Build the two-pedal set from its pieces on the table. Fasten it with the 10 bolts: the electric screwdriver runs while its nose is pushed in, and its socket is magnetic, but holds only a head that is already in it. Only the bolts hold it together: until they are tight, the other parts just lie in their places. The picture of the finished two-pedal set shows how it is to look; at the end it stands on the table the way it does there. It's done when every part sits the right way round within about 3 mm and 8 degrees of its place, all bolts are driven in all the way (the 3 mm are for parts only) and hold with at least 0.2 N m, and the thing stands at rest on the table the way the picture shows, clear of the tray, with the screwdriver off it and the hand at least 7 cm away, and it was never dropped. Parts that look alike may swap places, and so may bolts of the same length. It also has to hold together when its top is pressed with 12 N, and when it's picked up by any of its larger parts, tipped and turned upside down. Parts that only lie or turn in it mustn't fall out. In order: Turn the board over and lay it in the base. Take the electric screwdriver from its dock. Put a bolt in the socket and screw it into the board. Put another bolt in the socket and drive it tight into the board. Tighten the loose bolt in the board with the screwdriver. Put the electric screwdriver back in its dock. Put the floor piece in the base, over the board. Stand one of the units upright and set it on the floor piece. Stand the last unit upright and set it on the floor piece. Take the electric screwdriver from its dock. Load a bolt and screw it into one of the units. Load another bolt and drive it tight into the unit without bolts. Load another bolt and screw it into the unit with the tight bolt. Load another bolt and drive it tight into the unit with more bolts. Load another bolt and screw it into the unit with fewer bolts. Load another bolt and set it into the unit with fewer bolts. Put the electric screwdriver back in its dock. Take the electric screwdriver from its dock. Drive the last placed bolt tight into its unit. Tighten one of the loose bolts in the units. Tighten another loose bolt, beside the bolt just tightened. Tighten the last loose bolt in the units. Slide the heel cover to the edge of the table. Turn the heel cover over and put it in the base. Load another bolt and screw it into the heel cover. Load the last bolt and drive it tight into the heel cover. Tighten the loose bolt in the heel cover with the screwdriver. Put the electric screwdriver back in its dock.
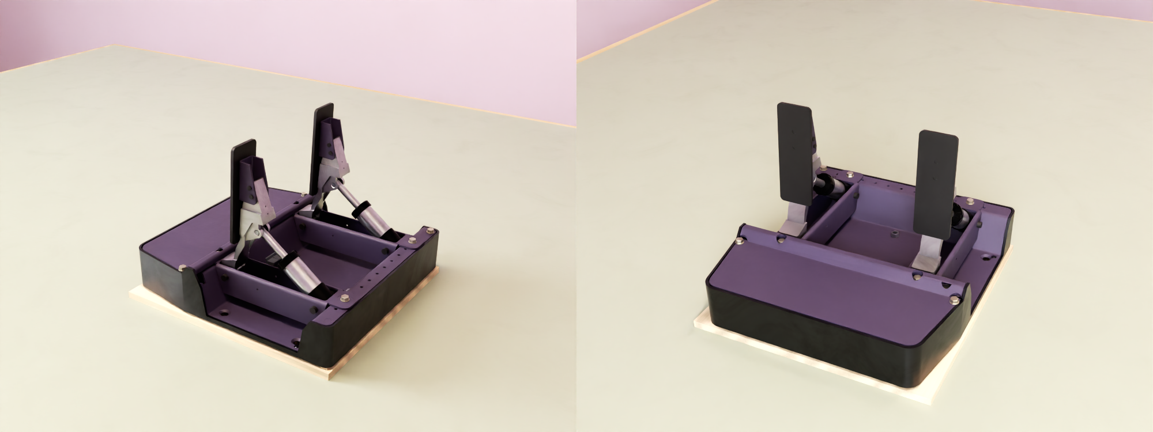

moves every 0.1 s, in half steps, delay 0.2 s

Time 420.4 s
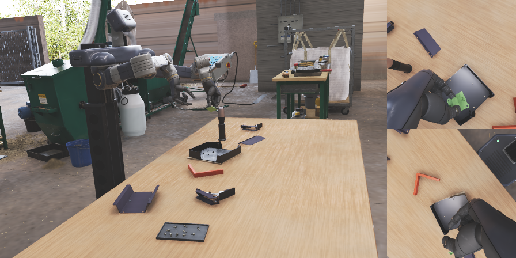C514 R493573694585543470454589497009t515530624i515564626m506543574r490540566l479539560e446525642 L519585713474576440430443458004t516467625i515438625m507456564r490458558l479459552e504550807

R475506468528554486500 L492526493508528484500e502498494
R474504470528552486500 L494522494507528486500
R476502473527552488500 L493522495507528486500
R476504473527552488500 L491526495507526486500
R478504471527552488500 L492524493507526486500
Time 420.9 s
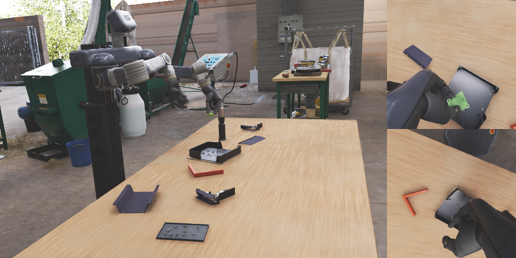C514 R485575684566547441477587544009t515530624i515564626m506543574r490540566l479539560e437533633 L517593711471585455412458477004t516467625i515438625m507456564r490458558l479459552e504551806

R479504469528552486500 L492524493509526486500
R477504469528554486500 L494524494510526484500
R477504469527554488500 L492524493508526484500e502496494
R477504469527552488500 L491524495507526486500
R477504469526552486500 L491524495507526486500
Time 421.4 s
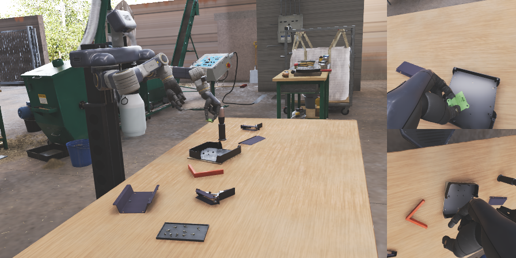C514 R479577675538559429515572567009t515530624i515564626m506543574r490540566l479539560e426541626 L515601710474592470404472497004t516467625i515438625m507456564r490458558l479459552e505551804

R478504467526552486500e445528481 L489526494508528484500
R478506465526552486500 L489526494510530484500i501509498e501498492
R478504465526552486500 L489524494510530484500
R476504464526552486500 L491524495507528486500
R476506466526552486500 L491526497507526486500
